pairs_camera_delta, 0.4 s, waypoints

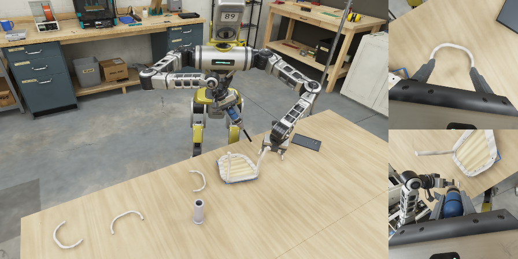R 190 -56 1164, 55 73 40, -81 35 46, 35. L 399 108 1291, 11 49 86, 96 19 -22, 84. Base. Camera 907, 2 -80 -60

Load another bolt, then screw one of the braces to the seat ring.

R: position x=+0 y=-1 z=-1 rotation rx=+0.0 ry=+0.1 rz=-0.1 grip=-10 | L: position x=+2 y=+25 z=+28 rotation rx=+0.4 ry=-0.4 rz=+0.1 | base forward=+0 left=+0 turn_left=+0.0
